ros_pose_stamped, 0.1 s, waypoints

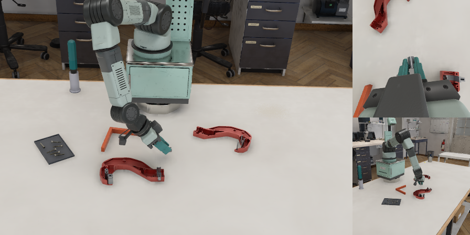R 379 24 49, -17 62 -76, 96 26 0, 17. Camera 1730 -38 1091, -83 6 -56, 4 100 5
pose: {position: {x: 0.3790, y: 0.0235, z: 0.0491}, orientation: {x: -0.570, y: -0.746, z: -0.208, w: 0.274}}
gripper: {position: 0.0171}

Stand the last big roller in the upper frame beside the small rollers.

pose: {position: {x: 0.3867, y: -0.0028, z: 0.0967}, orientation: {x: -0.565, y: -0.777, z: -0.164, w: 0.224}}
gripper: {position: 0.0123}
